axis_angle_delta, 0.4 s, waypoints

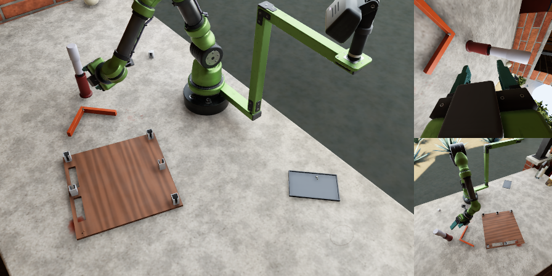R 328 -202 142, 5 -81 -59, 20 -57 80, 62. Camera 659 857 970, -41 -54 -74, -79 61 0

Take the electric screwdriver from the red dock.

position: -0.6 -1.0 1.5; rotation: 0.29 -0.78 -0.55 24.9
